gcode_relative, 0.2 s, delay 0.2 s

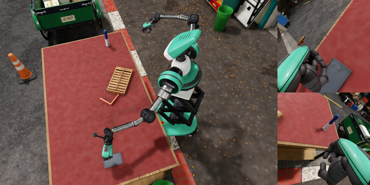R 540 -348 263, 0 0 -100, 97 26 0, 2, tips 18 34 106, 18 59 108, 6 43 74, -10 40 66, -21 39 59. L 275 864 94, -1 3 -100, 34 -94 -3, 0, tips 17 -38 106, 20 -52 107, 6 -43 71, -10 -41 63, -21 -40 57. Base. Camera -162 1129 1579, 27 -49 -83, -89 -46 -2

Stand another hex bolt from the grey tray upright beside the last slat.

T1 G91 G1 X0.0 Y0.0 Z0.0 A0.0 B0.0 C0.0 S1.8
T2 G91 G1 X2.8 Y-7.0 Z-0.3 A0.0 B0.0 C-1.5 S0.0
